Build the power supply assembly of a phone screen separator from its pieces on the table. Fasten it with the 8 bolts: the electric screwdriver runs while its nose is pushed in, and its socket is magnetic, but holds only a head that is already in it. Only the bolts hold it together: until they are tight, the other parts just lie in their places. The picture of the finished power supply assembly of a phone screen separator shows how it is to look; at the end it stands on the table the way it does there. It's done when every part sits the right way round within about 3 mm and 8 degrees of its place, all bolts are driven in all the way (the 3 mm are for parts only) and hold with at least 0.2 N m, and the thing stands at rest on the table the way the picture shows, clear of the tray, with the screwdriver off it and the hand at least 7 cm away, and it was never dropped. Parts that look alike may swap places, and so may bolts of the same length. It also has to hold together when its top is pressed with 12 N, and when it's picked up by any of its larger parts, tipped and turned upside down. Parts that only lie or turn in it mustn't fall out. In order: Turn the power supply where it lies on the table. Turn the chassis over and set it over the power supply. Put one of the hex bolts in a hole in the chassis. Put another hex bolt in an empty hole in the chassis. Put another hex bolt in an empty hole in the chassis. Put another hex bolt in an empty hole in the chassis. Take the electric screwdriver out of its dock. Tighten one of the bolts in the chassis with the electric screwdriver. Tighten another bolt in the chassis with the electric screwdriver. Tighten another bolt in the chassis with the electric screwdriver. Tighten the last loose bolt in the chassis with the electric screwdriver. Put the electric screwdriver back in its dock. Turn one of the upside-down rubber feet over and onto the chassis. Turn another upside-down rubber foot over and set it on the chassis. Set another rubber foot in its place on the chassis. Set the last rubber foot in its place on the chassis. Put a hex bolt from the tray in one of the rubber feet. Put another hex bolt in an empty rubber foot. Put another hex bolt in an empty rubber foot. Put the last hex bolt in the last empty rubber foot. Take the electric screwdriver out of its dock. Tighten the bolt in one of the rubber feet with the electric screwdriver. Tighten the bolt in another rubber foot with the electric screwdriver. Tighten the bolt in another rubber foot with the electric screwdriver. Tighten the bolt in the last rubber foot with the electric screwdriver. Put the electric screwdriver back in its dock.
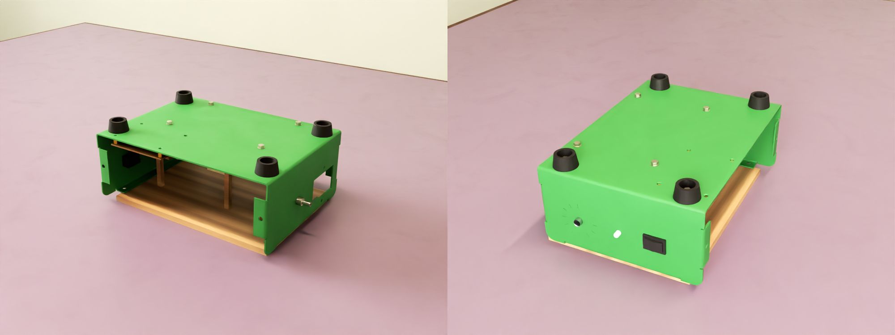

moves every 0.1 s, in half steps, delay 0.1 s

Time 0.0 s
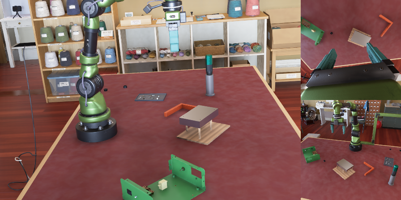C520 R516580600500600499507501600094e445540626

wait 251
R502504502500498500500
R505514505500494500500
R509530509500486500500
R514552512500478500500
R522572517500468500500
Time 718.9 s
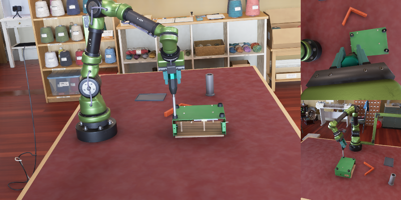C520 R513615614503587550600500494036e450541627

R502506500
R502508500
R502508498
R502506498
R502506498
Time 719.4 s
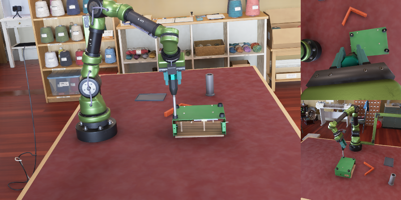C520 R513616614503587550600500494036e451541627

hold
R502506502
hold
hold
R500504502
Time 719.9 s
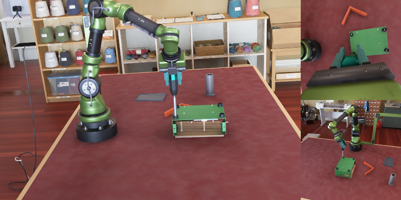C520 R513616614503587550600500494036e451542627

R498506502
hold
R498504502
R498504502
R498504500
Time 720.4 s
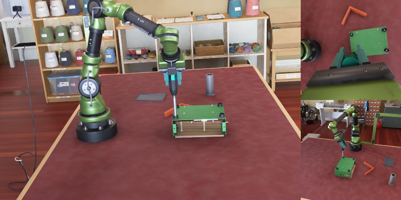C520 R513616614503587550600500494036e451541627

hold
R500506498
hold
R502504500
R502504502
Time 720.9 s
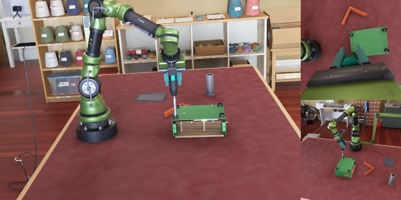C520 R513616614503586550600500494036e451542627

hold
R500506502
hold
R500504502
hold
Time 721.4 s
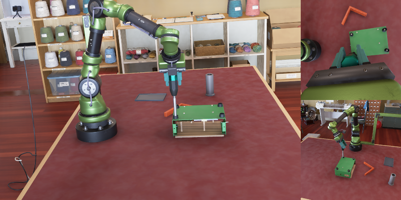C520 R513617614503587550600500494036e451542627

hold
hold
hold
hold
R500506500
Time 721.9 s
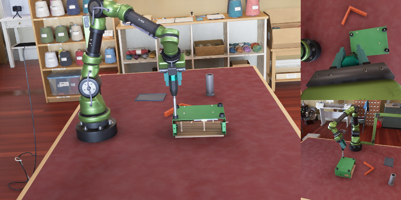C520 R513617614503587550600500494036e451542627

hold
hold
hold
hold
hold
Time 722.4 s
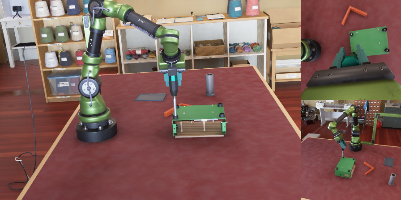C520 R513617614503587550600500495036e451542627

R500504502
hold
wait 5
R500506502
hold
hold
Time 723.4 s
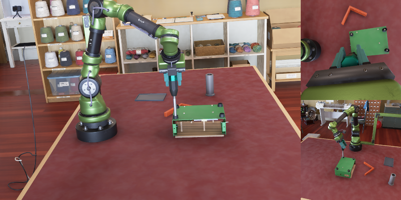C520 R513617614503587550600500494036e451542627

hold
hold
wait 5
R500504500
hold
hold
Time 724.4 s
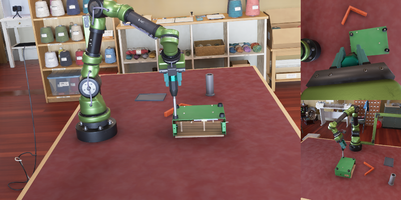C520 R513617614503587550600500494036e451542627

R500504502
hold
hold
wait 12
R500502502
R500498502
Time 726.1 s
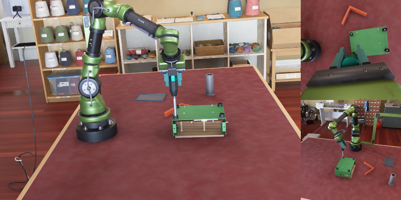C520 R513617614503587550600500494036e451542627

R500490500
R501482504
R502474514
R503472533
R506478554
